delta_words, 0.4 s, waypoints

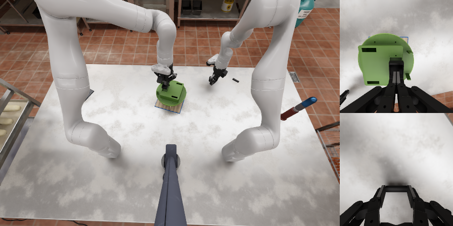R 309 773 637, 0 100 0, 75 0 67, 47. L -24 630 516, -1 100 0, -95 -1 30, 0. Camera 805, 0 90 44, 100 0 0

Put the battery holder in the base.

R right 0 tipaway 0 close 10 L right 1 down 13 near 1 tipaway 0
